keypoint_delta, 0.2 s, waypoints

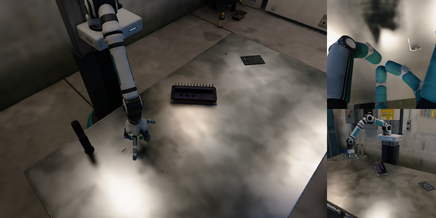R -134 899 577, -2 100 1, -93 -2 36, 12, tips 0 -14 132, 110 -36 132, 8 11 132, -9 11 131, -109 -35 132. Base. Camera 973, -1 76 65, 100 1 0

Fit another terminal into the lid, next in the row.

R487507485504500490502501506t500498502i503499497m501502502r499502502l496499496 B500500500
